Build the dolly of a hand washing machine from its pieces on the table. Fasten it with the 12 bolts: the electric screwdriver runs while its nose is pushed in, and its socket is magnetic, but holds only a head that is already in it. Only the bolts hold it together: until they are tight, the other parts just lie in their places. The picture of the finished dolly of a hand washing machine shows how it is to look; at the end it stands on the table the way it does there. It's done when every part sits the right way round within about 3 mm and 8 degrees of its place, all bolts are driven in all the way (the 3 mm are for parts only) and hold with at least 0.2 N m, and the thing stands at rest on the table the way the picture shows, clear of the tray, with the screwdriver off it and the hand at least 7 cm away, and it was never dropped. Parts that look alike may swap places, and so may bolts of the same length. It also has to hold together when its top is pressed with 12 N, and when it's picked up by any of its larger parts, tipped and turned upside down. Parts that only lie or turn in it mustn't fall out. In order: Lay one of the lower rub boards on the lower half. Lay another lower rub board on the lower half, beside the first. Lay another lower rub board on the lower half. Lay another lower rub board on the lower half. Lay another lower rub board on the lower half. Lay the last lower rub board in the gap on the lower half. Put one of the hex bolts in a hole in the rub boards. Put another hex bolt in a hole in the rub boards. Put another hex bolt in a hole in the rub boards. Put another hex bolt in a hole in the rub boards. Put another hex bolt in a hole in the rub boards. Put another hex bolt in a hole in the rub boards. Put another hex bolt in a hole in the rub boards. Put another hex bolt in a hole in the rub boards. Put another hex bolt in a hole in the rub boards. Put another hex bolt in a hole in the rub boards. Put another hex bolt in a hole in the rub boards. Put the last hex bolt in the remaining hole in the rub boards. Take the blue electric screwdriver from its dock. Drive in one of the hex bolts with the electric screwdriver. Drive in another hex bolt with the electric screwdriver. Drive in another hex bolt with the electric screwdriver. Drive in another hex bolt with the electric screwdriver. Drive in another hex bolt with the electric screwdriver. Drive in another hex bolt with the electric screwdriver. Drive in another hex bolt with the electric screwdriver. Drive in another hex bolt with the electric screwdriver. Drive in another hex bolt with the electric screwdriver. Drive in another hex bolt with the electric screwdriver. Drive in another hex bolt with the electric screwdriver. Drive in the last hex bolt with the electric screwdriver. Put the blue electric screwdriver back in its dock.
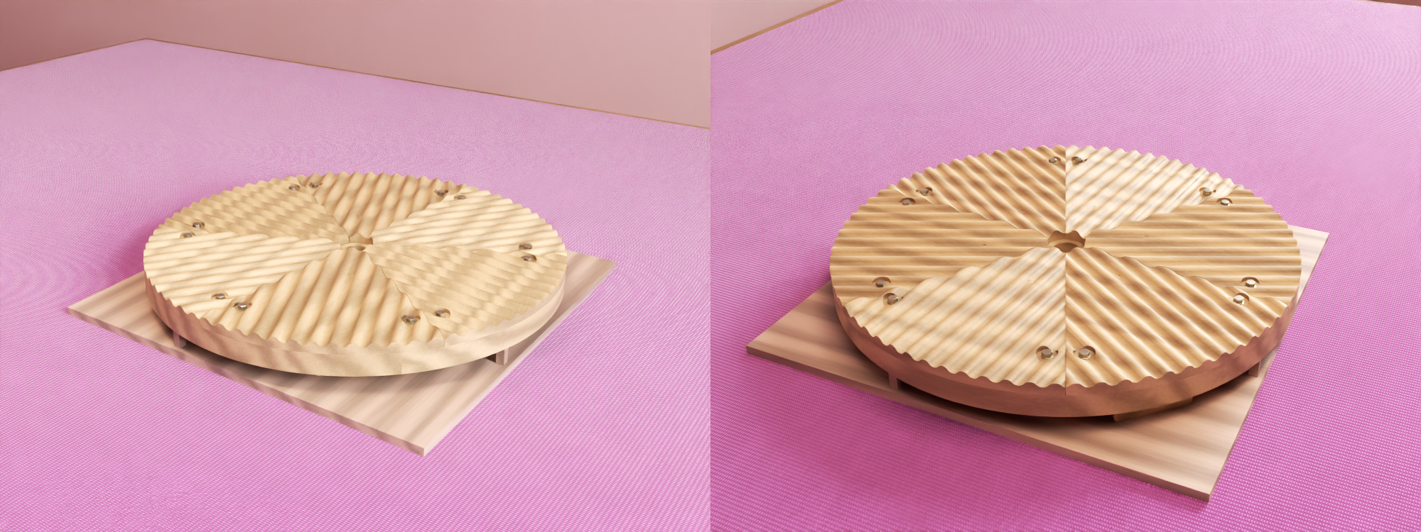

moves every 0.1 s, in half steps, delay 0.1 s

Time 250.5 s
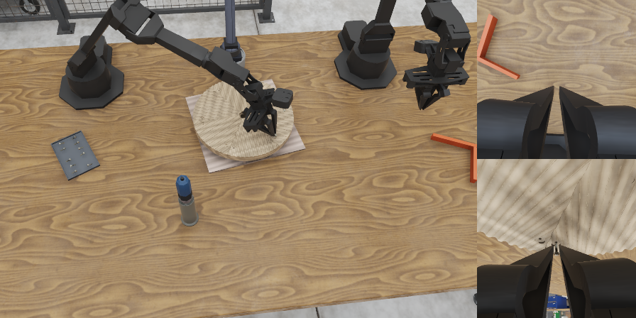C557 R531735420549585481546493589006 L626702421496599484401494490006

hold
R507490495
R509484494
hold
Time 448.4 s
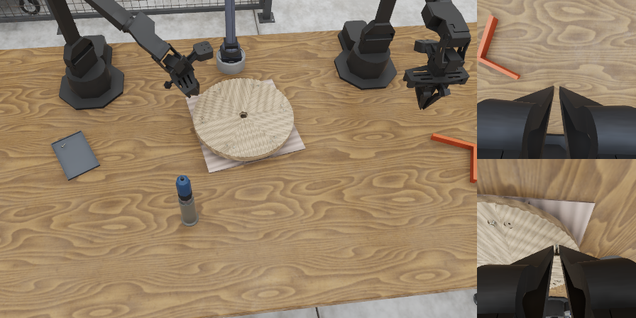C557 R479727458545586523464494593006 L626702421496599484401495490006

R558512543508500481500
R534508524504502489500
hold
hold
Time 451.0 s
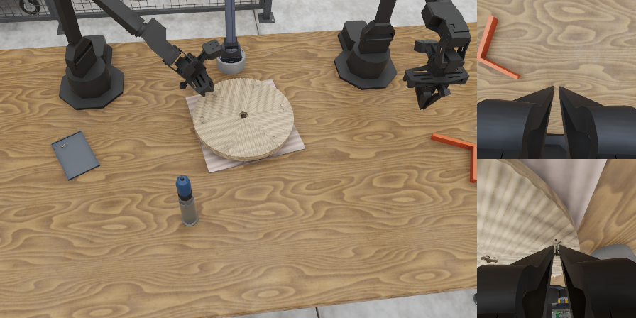C557 R486733464552582526463494593006 L626702421496599484401495490006

R505504497
R505502497
hold
R506496499500502498500
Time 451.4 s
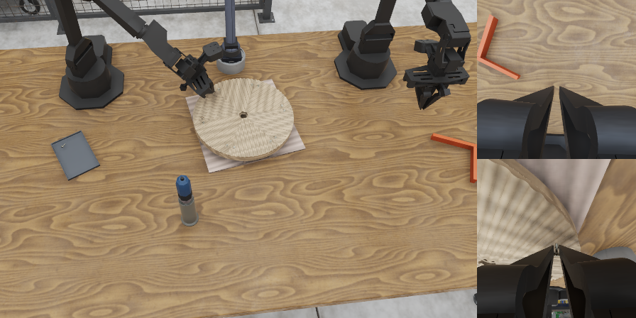C557 R487734463552582526463494593006 L626702421496599484401495490006

R508494500503502497500
R510494500
R510492500503502497500
R511492498502502498500
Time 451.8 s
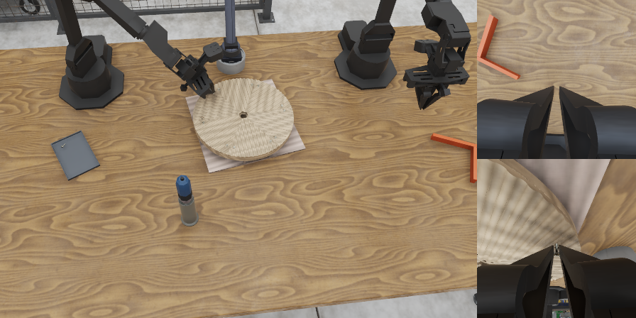C557 R487734464552581526463494593006 L626702421496599484401495490006

R509494498
R506498499
R502502498
R500500498498500500500
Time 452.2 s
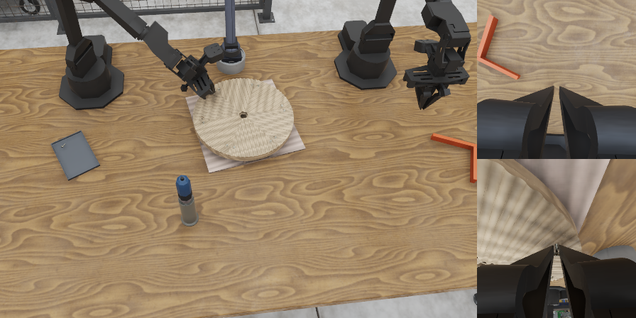C557 R487735464552581527464492593006 L626702421496599484401495490006

R500500498
R498500500
hold
hold
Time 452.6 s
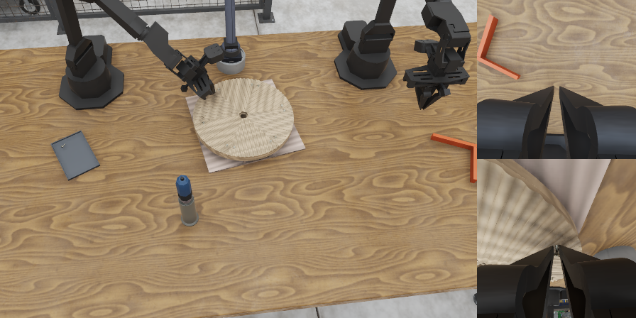C557 R487735464552581527464492593006 L626702421496599484401495490006

hold
hold
hold
hold
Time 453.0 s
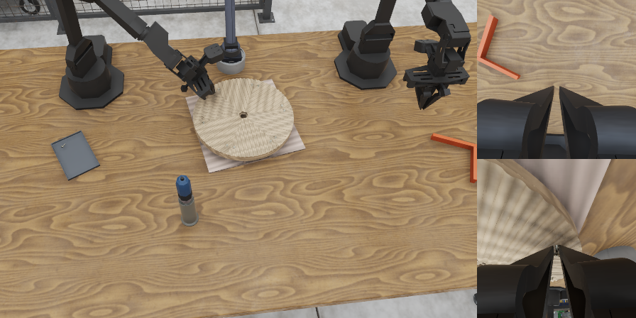C557 R487735464552581527464492593006 L626702421496599484401495490006

hold
hold
hold
hold
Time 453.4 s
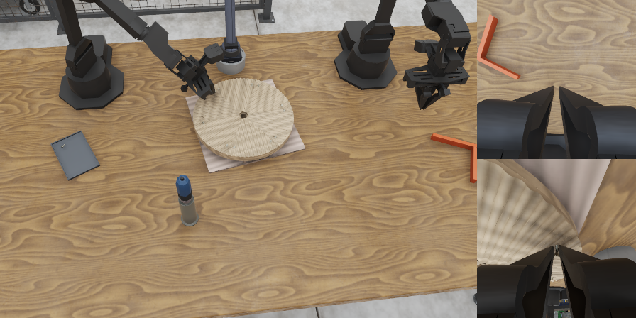C557 R487735464552581527464492593006 L626702421496599484401495490006

hold
hold
hold
hold
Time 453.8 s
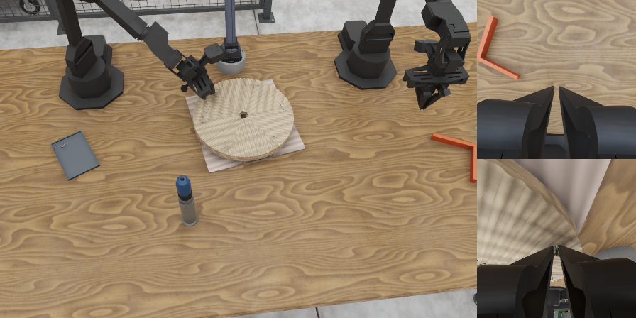C557 R487735464552581527464492593006 L626702421496599484401495490006

hold
hold
hold
hold
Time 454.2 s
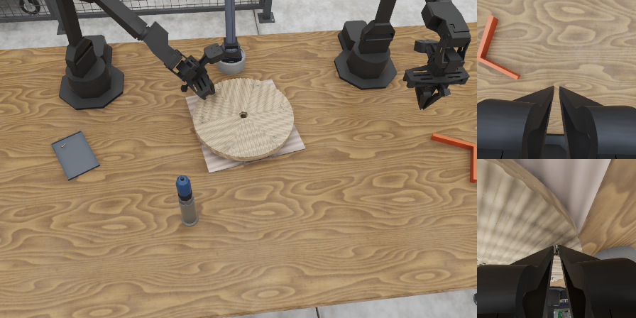C557 R487735464552581526464492593006 L626702421496599484401495490006

hold
hold
hold
hold
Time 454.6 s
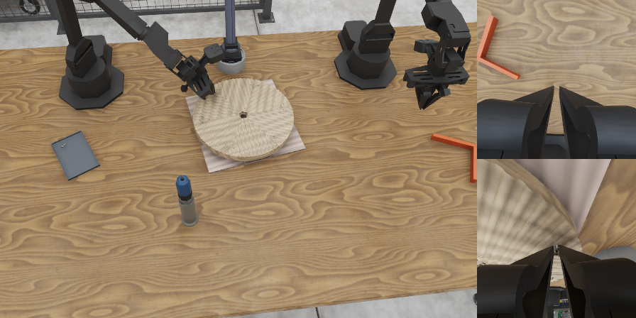C557 R487735464552581526464493593006 L626702421496599484401495490006

hold
hold
hold
hold
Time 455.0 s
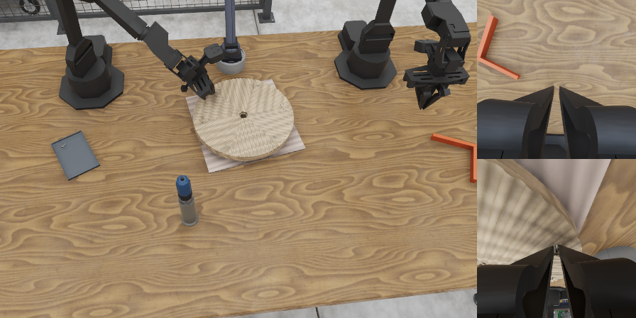C557 R487735464552581526464493593006 L626702421496599484401495490006

hold
hold
hold
hold
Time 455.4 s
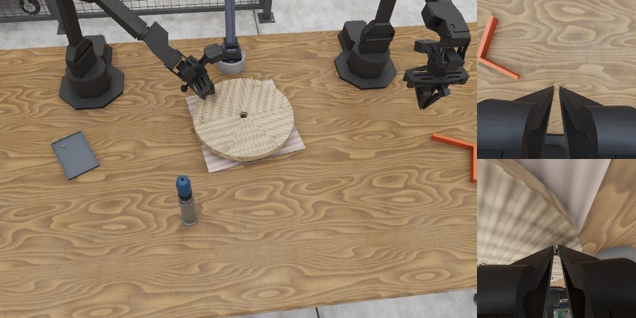C557 R487735464552581526464493593006 L626702421496599484401495490006

hold
hold
hold
hold
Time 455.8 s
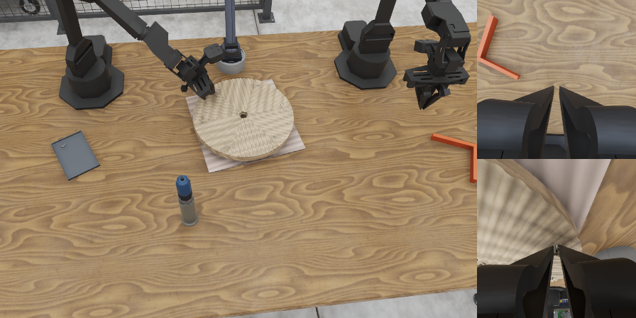C557 R487735464552581526464493593006 L626702421496599484401495490006

hold
R498500500498498500514
R498500500498498500504
hold
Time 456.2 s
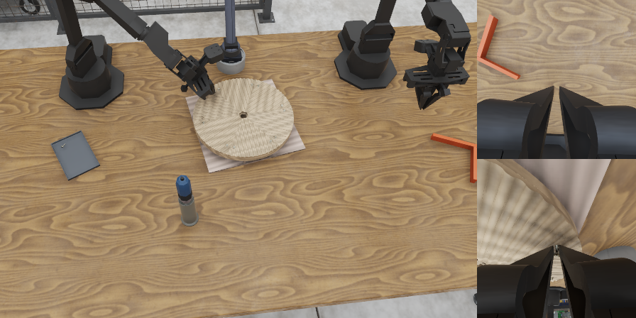C557 R487735464552581526464493593009 L626702421496599484401495490006

hold
R502492498498500498500
R507476497499500496500
R507462495499502494500
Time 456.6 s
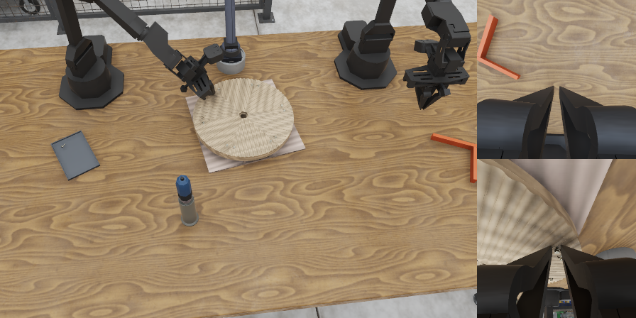C557 R487735463552581526464493593010 L626702421496599484401495490006

R504446493
R498434479501506494500
R487426454506516499500
R470430428510528508500
